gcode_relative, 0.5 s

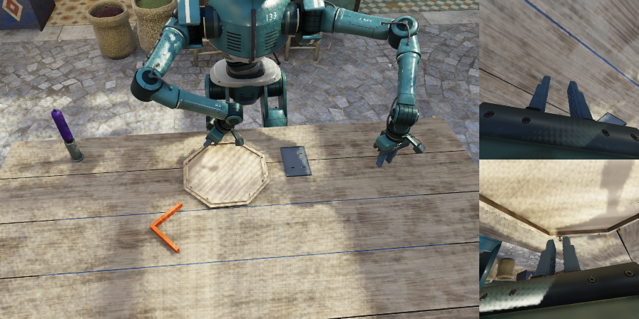R 286 -178 51, -24 -46 -85, 88 -48 1, 13. L 494 421 113, 0 0 -100, 34 -94 0, 30. Base. Camera 1289 -153 1064, -66 6 -75, 9 100 0

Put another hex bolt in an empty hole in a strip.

T1 G91 G1 X15.4 Y97.4 Z9.8 A23.3 B-1.3 C6.2 S25.8
